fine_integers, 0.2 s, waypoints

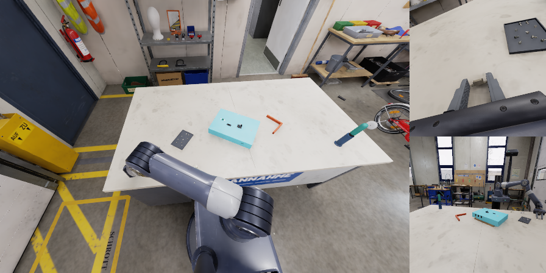R 517 426 15, 82 -31 -48, -35 -94 1, 34. Base. Head -6 54. Camera 14 148 801, 59 -6 -81, -10 -99 0
51723,42627,1477,25104,-4378,14896,3443,0,0,0,-1031,9414

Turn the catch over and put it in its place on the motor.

51658,42621,1488,25104,-4377,14899,4943,5,-16,-1,-1036,9412
